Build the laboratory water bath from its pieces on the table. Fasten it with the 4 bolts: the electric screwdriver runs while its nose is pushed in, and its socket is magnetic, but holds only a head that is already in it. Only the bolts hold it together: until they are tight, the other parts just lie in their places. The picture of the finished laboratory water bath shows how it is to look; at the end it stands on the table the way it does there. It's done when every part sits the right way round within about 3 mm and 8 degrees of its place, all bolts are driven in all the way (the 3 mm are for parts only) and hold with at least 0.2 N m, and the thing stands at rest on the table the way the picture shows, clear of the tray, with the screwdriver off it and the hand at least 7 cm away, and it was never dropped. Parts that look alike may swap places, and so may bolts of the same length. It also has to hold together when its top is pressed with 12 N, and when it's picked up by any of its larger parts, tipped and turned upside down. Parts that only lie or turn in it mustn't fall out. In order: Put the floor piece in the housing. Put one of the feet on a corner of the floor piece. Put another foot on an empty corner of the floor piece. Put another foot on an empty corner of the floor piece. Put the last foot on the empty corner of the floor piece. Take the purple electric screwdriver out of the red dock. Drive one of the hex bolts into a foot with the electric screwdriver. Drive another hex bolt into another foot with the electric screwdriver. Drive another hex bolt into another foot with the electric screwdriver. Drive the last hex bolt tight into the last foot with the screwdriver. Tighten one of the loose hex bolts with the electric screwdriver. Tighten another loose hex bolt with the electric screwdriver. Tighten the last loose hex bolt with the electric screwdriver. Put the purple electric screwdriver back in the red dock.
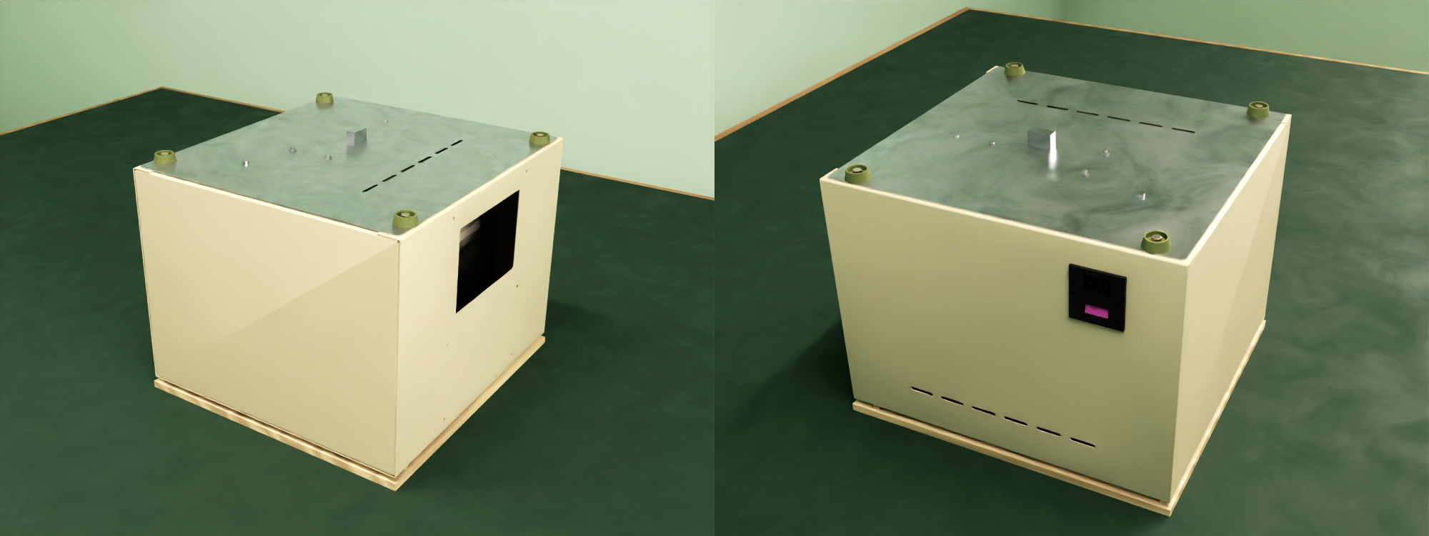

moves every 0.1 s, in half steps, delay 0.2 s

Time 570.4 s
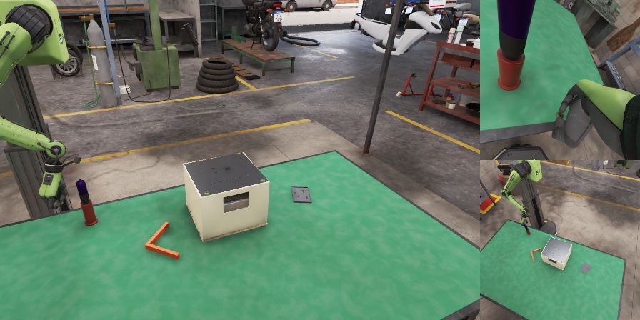C530 R323701512498598521485521403004t517533606i519560608m507544568r490542561e272602511

R556480549509482494500
R560480544509480492500
R562478540507480493500
R565476537504480493500
R568476532504478493500
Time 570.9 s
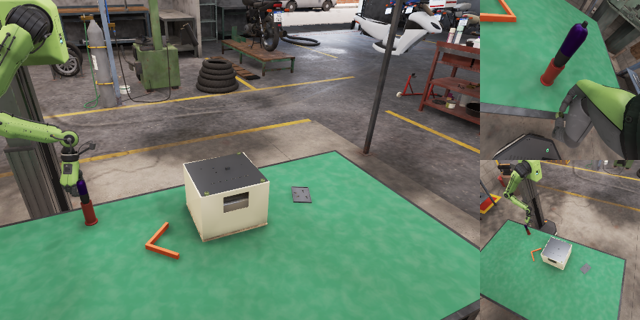C530 R340694527499595530506530405004t517533606i519560608m507544568r490542561e277608515

R568474526503478492500
R571472520500478492500
R572472516500478492500
R573472512497478491500
R572472508496478493500
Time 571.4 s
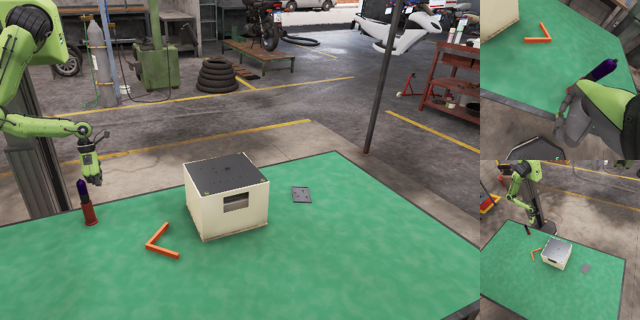C530 R357688534499595532525531408004t517533606i519560608m507544568r490542561e284612517

R572472502494478491500
R572472499494480491500
R571470498493480493500
R571470495490480493500
R572468494490482493500
